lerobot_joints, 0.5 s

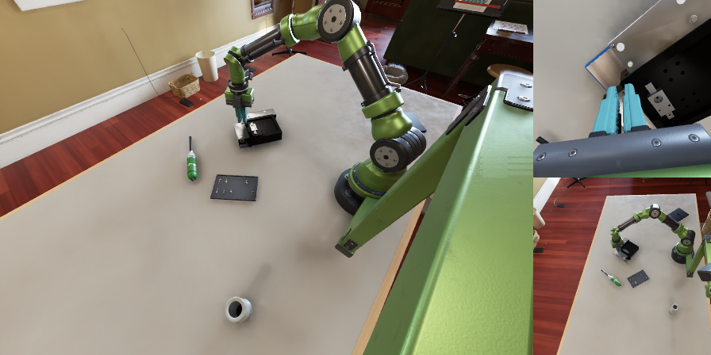R joints 13 47 25 77 -40 71 -125, 519 17 61, 1 0 -100, -86 -51 -1, 10. Camera 28 444 537, 38 -45 -81, -76 -65 0
{"j1.pos": 13.2, "j2.pos": 47.1, "j3.pos": 24.7, "j4.pos": 76.7, "j5.pos": -40.5, "j6.pos": 70.8, "j7.pos": -124.9, "grip.pos": 11}

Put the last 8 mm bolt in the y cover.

{"j1.pos": 13.2, "j2.pos": 46.3, "j3.pos": 24.8, "j4.pos": 76.4, "j5.pos": -40.5, "j6.pos": 72.2, "j7.pos": -125.6, "grip.pos": 11}
